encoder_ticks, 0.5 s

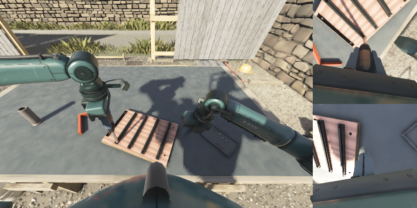R joints 47 44 -56 117 -112 87 60, 404 -129 58, 7 28 -96, 3 -96 -28, 2. L joints 107 49 -104 121 100 -83 -8, 379 174 169, 0 0 -100, -98 -21 0, 30. Torso joints 331. Base. Head 0 43. Camera 112 0 504, 73 0 -68, 0 -100 0
2581,2549,1413,3378,773,3043,2729,2,3266,2604,870,3424,3182,1099,1959,30,331,0,0,2048,2049,2537

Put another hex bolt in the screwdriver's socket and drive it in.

2591,2495,1336,3444,651,2937,2457,0,3260,2606,867,3424,3176,1105,1958,0,331,0,0,2048,2048,2536
